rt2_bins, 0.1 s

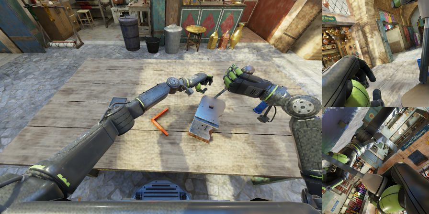R 496 -275 294, 99 12 -1, -12 99 0, 0, tips 15 41 123, 21 49 124, 6 44 122, -12 47 122, -28 51 109. L 584 -264 150, 6 -74 -67, -51 55 -66, 7, tips 18 -31 106, 18 -63 108, 6 -43 74, -9 -40 66, -21 -39 60. Base. Head 0 50. Camera 99 -3 563, 64 0 -77, 0 -100 0

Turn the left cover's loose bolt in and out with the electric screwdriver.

0 128 130 129 125 126 139 255 128 128 128 128 128 128 128 128 128 128 128 128 128 128 128 128 128 128 128 128 128 235 128 128 128 128 128 128 128 128 128 128 128 128 128 128 128 128 128 128 128 128
